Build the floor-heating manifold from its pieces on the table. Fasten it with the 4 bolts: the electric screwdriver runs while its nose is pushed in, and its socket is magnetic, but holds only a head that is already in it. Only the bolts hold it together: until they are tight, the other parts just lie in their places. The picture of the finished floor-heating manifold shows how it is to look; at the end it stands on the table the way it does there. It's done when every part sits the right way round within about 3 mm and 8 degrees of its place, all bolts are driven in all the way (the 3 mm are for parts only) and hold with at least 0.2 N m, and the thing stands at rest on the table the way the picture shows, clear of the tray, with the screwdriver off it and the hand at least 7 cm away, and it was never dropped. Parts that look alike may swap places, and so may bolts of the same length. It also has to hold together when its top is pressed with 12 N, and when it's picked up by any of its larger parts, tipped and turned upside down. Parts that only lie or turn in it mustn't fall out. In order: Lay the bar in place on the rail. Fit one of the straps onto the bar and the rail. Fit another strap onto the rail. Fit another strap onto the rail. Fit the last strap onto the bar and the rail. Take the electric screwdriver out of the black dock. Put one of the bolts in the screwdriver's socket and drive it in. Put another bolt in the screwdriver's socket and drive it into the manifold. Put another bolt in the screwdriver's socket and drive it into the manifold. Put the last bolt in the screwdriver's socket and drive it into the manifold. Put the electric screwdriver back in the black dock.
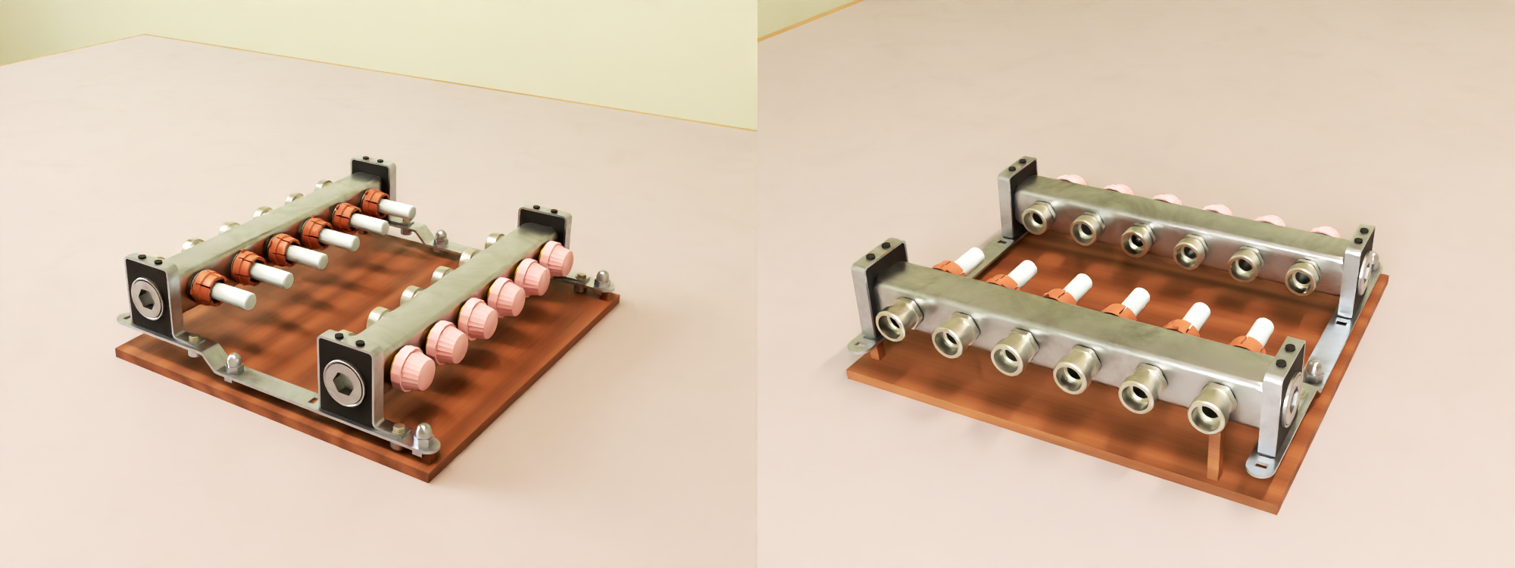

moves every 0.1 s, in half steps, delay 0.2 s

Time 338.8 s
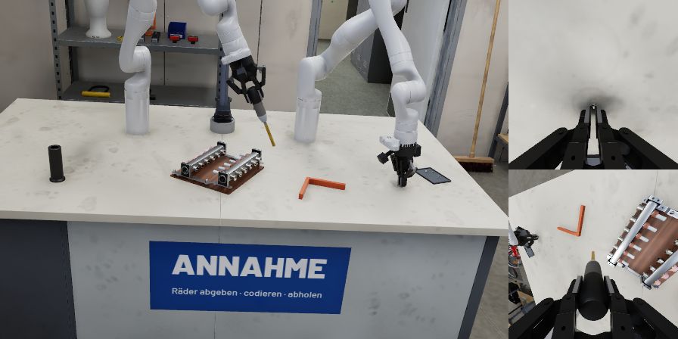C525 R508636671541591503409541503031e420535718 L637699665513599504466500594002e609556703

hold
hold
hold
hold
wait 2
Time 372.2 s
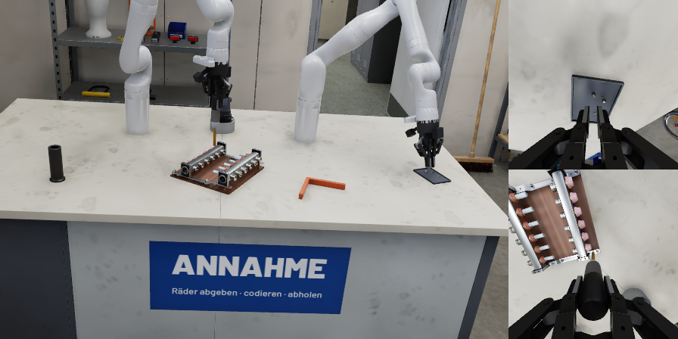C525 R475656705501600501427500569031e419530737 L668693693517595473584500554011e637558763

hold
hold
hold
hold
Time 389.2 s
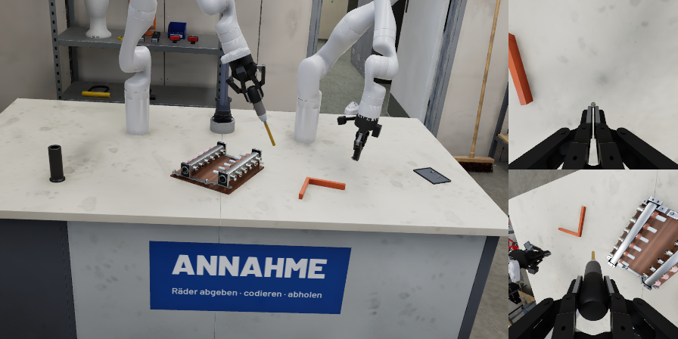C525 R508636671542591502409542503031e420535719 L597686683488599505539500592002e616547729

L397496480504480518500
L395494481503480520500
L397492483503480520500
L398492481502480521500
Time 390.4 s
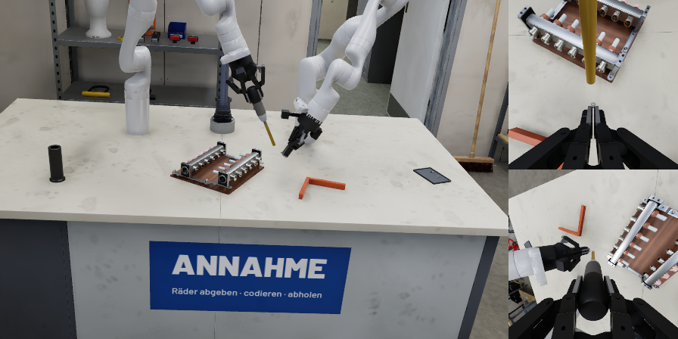C525 R508636671542591503409542503031e420535719 L537682673450587499498500600002e613554710

hold
hold
hold
hold
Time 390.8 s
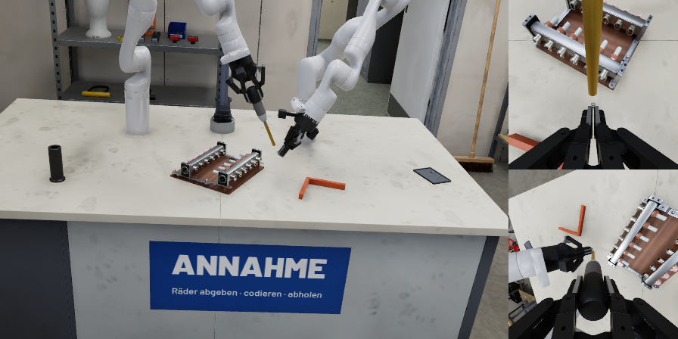C525 R508636671542591503409542503031e420535719 L534682672448585498496500600002e614555709

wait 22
R501502499
R504508499
R508516500
R510518501
R510518501
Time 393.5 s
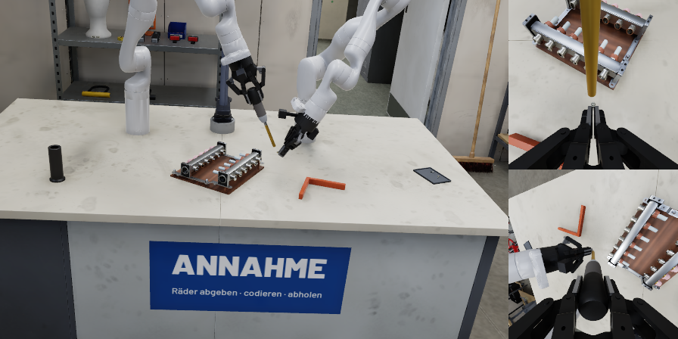C525 R509637671542591503409542503031e421535719 L535682672448585498496500600002e614555709

R508514500
R507512501 L500498500
R506508503
R503506503
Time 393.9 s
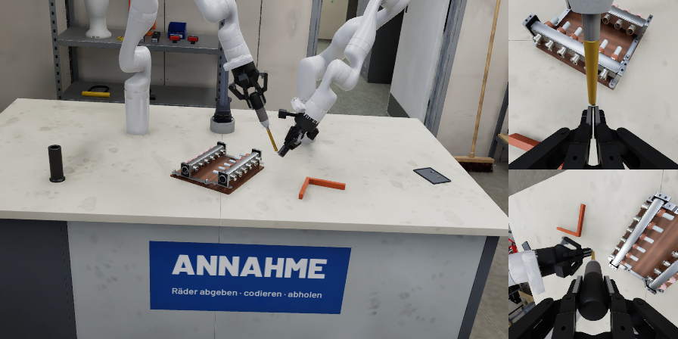C525 R511641671542591503409542503031e423536717 L534682672448585498496500600002e614555709

hold
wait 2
L499498499
hold
hold
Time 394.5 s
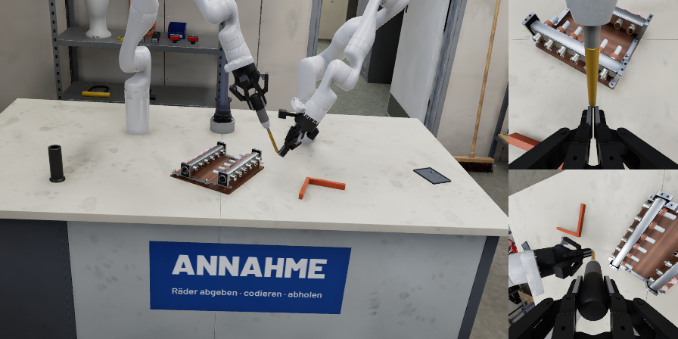C525 R511642671542591502409542503031e423536717 L535682672449586498496500600002e613555709

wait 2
R501498501
R500496503
R501498501
R500500500501502499500
R500502500506514500500
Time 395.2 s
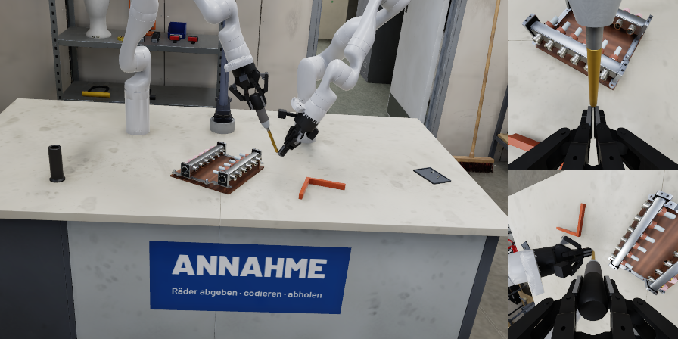C525 R511642671542591502409542503031e423536717 L534682672448586498496500600002e613555709

R500502500511524500500
R501502499514528503500
R501502499516530501500
R500502500516530501500
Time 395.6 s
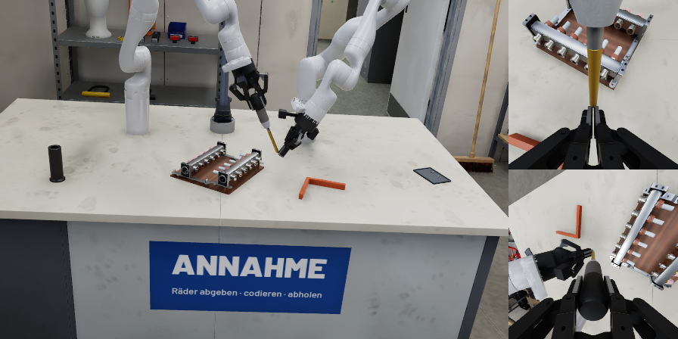C525 R511642671543590502411542516031e423536718 L535682672448586498496500600002e613555709

R500502500514530500500
R501502501513530501500
R501502501513530501500
R500502500514530503500
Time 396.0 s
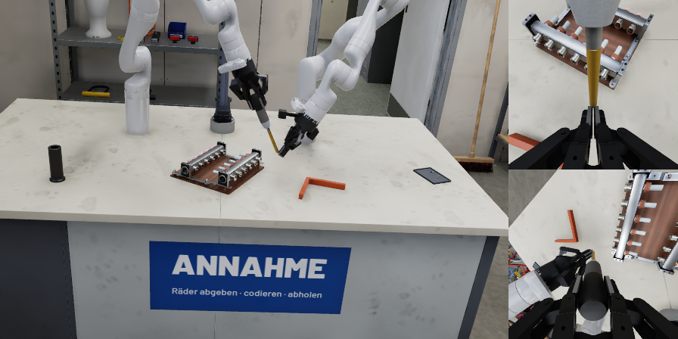C525 R511642671543590502417539539031e424536718 L535682672448586498496500600002e613555709

R500502500513526501500
R501504501504508501500
R501504501497494500500
R501504501497492500500
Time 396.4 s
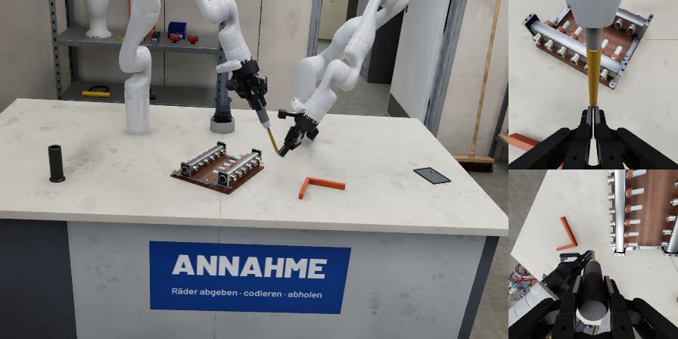C525 R511642671543590502426534558031e426536720 L535682672449586498496500600002e613555709

hold
R500504500500498500500
hold
hold
hold
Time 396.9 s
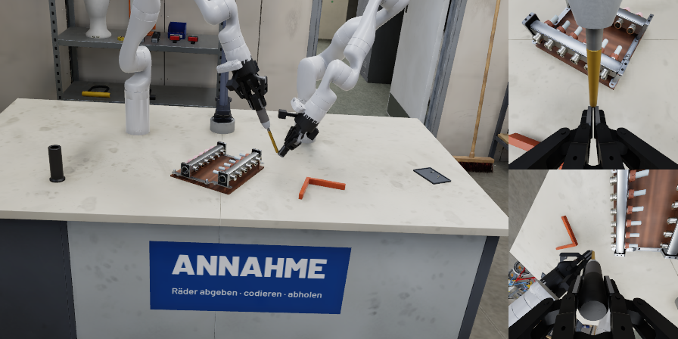C525 R511642671543590502424535555031e426536720 L535682672449586498496500600002e613555709

hold
R501502501504510501500
R503502500510522501500
R501500499513528501500
R501502499514530500500
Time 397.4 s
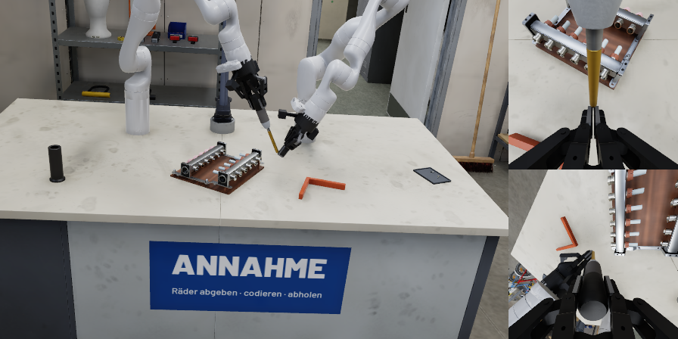C525 R511642671543590502428533561031e426536720 L535682672449586498496500600002e613555709

R501502501514530500500
R501502501514530500500
R500502500513530501500
R503502500513530501500
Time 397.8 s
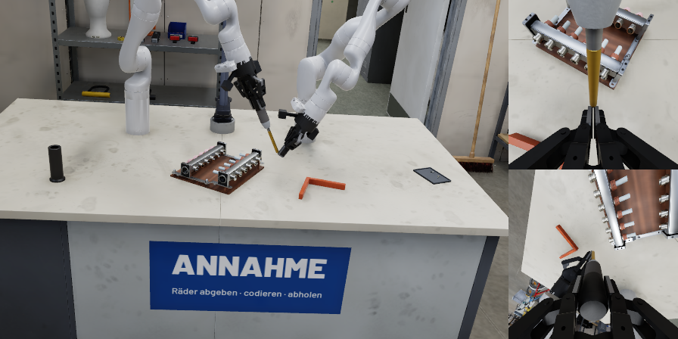C525 R511642671543590502442526577031e427536721 L535682672449586498496500600001e613555709

R503500500514530500500
R503494497513528498500
R500498500500500500500 L500500500
hold
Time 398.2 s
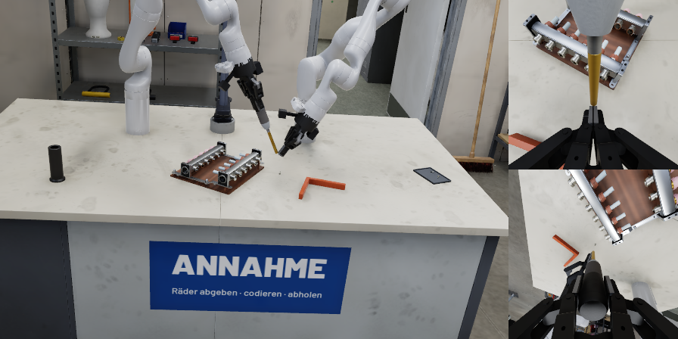C525 R511643671542591502460517590031e428536722 L534682672448586498496500600000e613555710

hold
hold
hold
hold
